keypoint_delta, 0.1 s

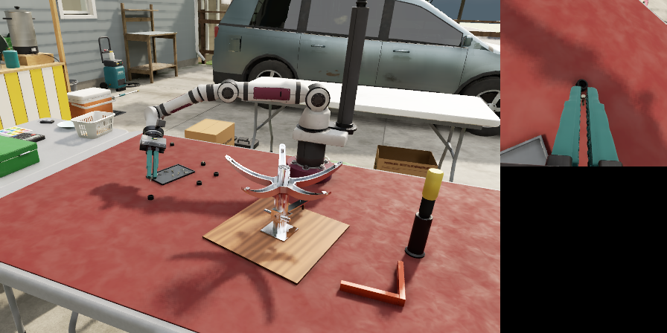R -301 497 1044, 12 60 -79, -90 -26 -34, 6. Camera 557, 1 40 92, 100 -3 0

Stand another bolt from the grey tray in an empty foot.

R499508500482477480491483490
